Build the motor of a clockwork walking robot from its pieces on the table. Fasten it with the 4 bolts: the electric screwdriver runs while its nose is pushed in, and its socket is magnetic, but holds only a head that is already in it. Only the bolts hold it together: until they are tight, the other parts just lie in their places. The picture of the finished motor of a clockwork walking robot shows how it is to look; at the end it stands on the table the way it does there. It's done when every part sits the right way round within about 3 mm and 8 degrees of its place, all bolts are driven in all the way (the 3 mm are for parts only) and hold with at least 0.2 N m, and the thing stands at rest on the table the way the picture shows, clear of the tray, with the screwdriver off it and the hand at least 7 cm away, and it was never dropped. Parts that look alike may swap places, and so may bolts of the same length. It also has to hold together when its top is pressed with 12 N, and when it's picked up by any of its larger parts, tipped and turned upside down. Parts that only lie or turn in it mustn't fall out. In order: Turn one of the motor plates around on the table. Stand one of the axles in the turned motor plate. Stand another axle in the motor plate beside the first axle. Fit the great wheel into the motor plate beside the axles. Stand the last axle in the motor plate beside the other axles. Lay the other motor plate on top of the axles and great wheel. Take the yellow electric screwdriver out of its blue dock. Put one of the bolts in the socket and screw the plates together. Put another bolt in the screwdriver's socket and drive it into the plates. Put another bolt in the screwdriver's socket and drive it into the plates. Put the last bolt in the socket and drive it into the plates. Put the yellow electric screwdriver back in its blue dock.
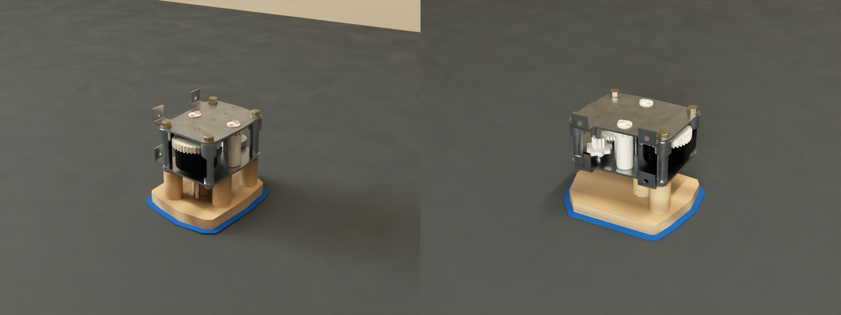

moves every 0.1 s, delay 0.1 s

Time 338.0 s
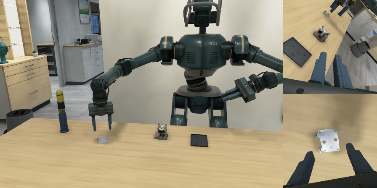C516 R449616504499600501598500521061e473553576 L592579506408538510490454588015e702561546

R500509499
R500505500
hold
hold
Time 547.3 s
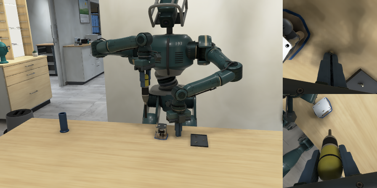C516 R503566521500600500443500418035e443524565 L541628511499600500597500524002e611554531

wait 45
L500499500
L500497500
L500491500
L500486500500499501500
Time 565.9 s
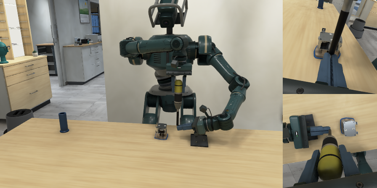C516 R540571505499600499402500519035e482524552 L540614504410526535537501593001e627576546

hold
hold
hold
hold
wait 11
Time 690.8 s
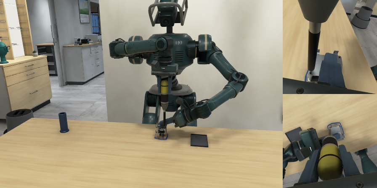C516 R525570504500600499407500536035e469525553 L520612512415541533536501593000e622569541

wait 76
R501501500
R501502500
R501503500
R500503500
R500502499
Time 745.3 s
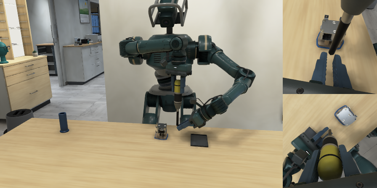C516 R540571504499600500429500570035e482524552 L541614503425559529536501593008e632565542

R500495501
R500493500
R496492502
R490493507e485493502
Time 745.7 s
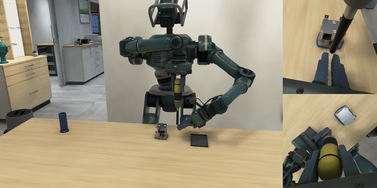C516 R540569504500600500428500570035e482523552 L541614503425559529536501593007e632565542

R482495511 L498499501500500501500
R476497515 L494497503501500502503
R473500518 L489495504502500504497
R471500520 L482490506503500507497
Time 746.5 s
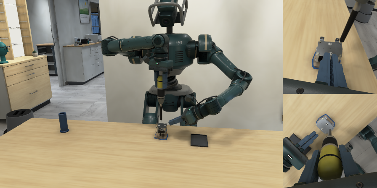C516 R520568518500600499429500570035e456522558 L529608508416544532536501593000e627569542

R496504502 L485502505501500503500
R500503500 L488506505
L489507504
L490507504
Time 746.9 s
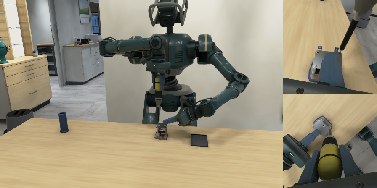C516 R519570519500600500428500570035e455523558 L523610510415542533536501593000e623571542

R500499501 L492506503
L495504502
R500499500 L498503501
hold
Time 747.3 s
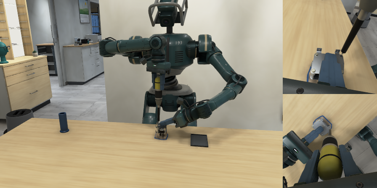C516 R519570519500600499429500570035e455523558 L520612511415542533536501593000e622572542

hold
L501502500
hold
hold
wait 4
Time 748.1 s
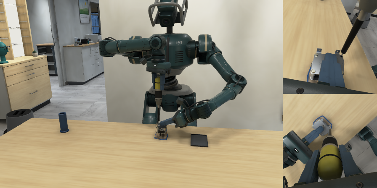C516 R519570519500600499428500570035e455523558 L520612511415542533536501593000e621573542

hold
hold
hold
hold
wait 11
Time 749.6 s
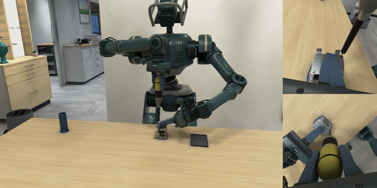C516 R519570519500600499429500570035e455523558 L520612511415542533536501593000e621573542

hold
hold
hold
hold
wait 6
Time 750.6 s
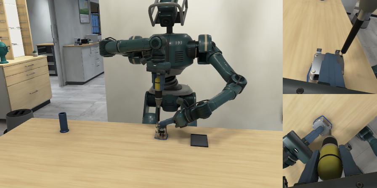C516 R519570519500600499429500570035e455523558 L520612511415542533536501593000e621573542

hold
hold
hold
hold
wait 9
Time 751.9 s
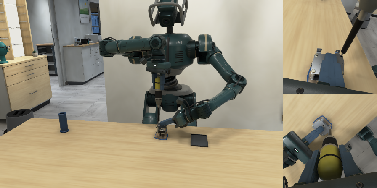C516 R519570519500600499429500570035e455523558 L520612511415542533536501593000e621573542

hold
hold
hold
hold
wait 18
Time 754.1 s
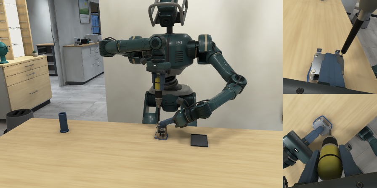C516 R519570519500600499429500570035e455523558 L520612511415542533536501593000e621573542

hold
hold
hold
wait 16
R501501500
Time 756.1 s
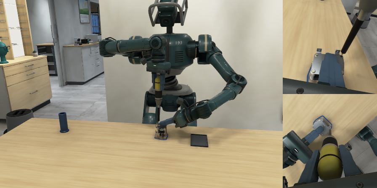C516 R519570519500600499429500570035e455523558 L520612511415542533536501593000e621573542

R501503500
R501504500
R500503500
R500502500
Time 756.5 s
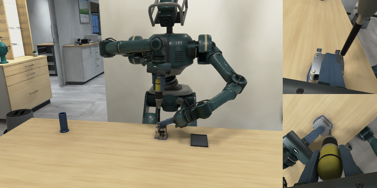C516 R519572519500600499428500570035e455524558 L520612511415542533536501593000e621573542

R500500499
R500500499
hold
R500500501
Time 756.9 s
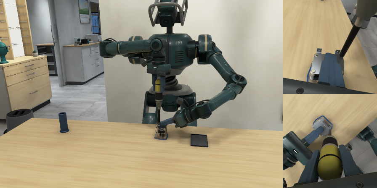C516 R519573519500600500428500570035e455524558 L520612511415542533536501593000e621573542

R500500501
R499501501
hold
R499501500
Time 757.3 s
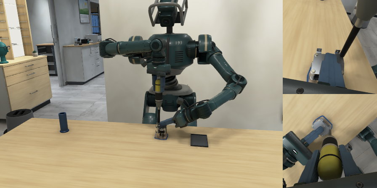C516 R519573519500600499428500570035e455525558 L520612511415542533536501593000e621573542

hold
R500500500
hold
R501500500
hold
R501500500
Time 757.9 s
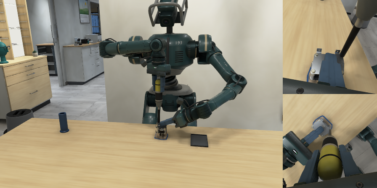C516 R519573519499600499428500570035e455524558 L520612511415542533536501593000e621573542

hold
hold
R499499500
hold
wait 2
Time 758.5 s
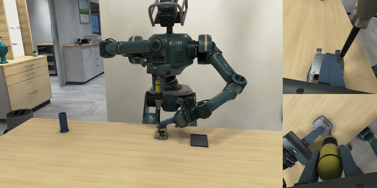C516 R519573519500600499428500570035e455525558 L520612511415542533536501593000e621573542

hold
Re500507499
hold
R500500500
hold
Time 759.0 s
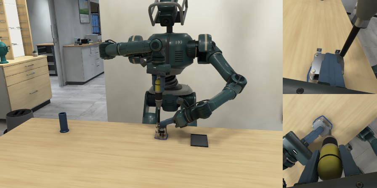C516 R519573519500600499429500570035e455526558 L520612511415542533536501593000e621572542

R500501500
R500504500
R500506500
R500506500
R500506500
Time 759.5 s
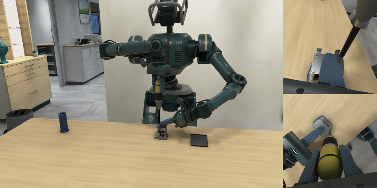C516 R519573519500600499429500570035e455527558 L521612511415542533536501593000e621572542

R500506500
R500506500
R500507500
hold
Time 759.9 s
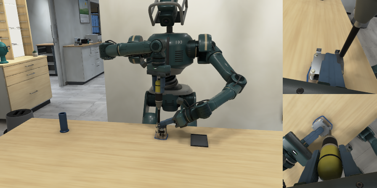C516 R519574519500600499429500570035e455527558 L521612511415542533536501593000e621572542

R500507500
hold
R500508500
hold
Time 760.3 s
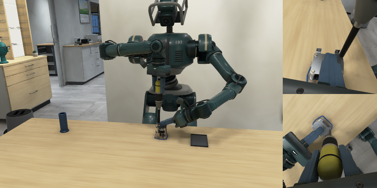C516 R519574519499600499428500570035e455527558 L521612511415542533536501593000e621572542

hold
hold
hold
hold
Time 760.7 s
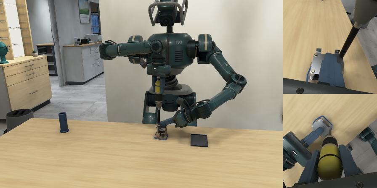C516 R519574519499600499428500570035e455527558 L521612511415542533536501593000e621572542

R500508500
hold
hold
hold
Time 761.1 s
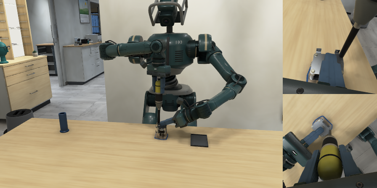C516 R519574519499600499428500570035e455527558 L521612511415542533536501593000e621572542

hold
R500508500
hold
hold
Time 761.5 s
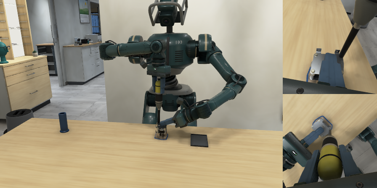C516 R519574519499600499428500570035e455527558 L521612511415542533536501593000e621572542

hold
R500508500
hold
hold
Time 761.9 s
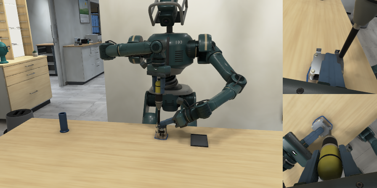C516 R519575519499600499428500570035e455527558 L521612511415542533536501593000e621572542

hold
hold
hold
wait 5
Re499512500
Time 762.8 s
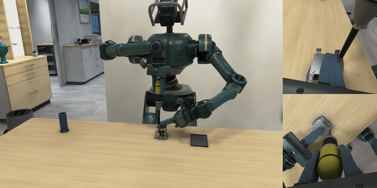C516 R519575519499600499428500570035e455527558 L521612511415542533536501593000e621572542

hold
hold
hold
hold
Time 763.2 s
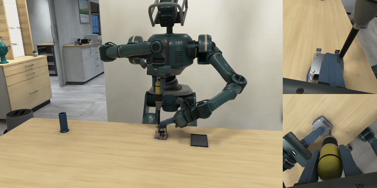C516 R519575519499600499428500570035e455529558 L521612511415542533536501593000e622573542

hold
hold
hold
R500506499
R500504499
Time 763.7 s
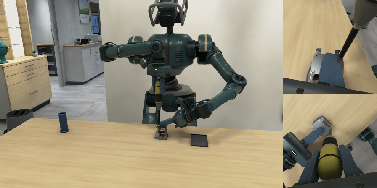C516 R519575519499600499428500570035e455529558 L521612511415542533536501593000e622573542

R500499500
R500494500
R500488500
R499481500 L501502500
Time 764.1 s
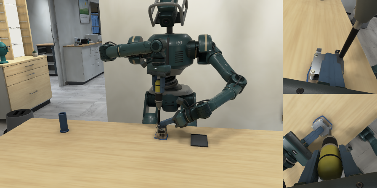C516 R519573519500600499428500570035e455528558 L520612511415541533536501593000e622573542

R494478501500502500500 L504500500
R486481502500505500500 L507497498
R472487503500510500500 L512491495
R459492505500514500500 L517485493
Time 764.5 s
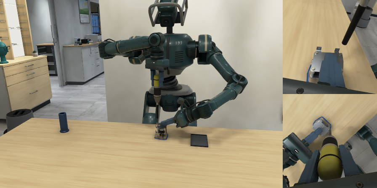C516 R516566519500600499431500572035e453525559 L522611511415542533536501593000e623572542

R452495506500517500500 L523482491
R451496506500518500500 L526479490500500500540
R450496506500519500500 L530477489
R449496506500519500500 L532475488
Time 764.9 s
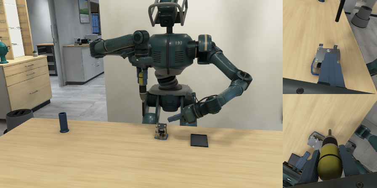C516 R495563522500600499453501588035e436525571 L533602506415542532536501593005e631567543

R448497506500518500500 L532476488
R448497506500518500500 L530478489
R450497507501518500500 L523484492
R450497507501519501500 L514489495
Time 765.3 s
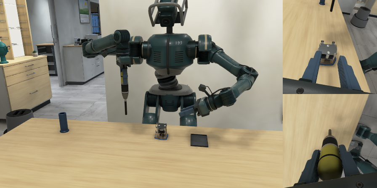C516 R475563524500600499475501597035e427526580 L544594502415542532536501593036e636563544

R449497507500518501500 L506495498
R448497506499518500500e483499528
R449497506500519500500
R449497506500519500500
